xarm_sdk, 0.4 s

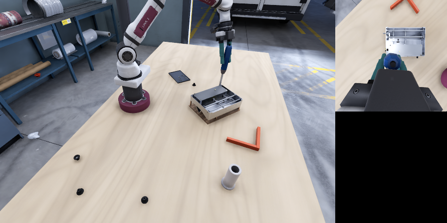R 436 202 224, 24 -28 -93, -76 -65 0, 29. Camera 400 -648 591, -23 71 -66, 95 30 0
arm.set_servo_cartesian([436.3, 201.8, 224.2, -179.9, -21.4, -49.5])
arm.set_gripper_position(310)

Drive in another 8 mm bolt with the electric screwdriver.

arm.set_servo_cartesian([436.4, 201.8, 221.3, -179.9, -21.3, -49.6])
arm.set_gripper_position(2)
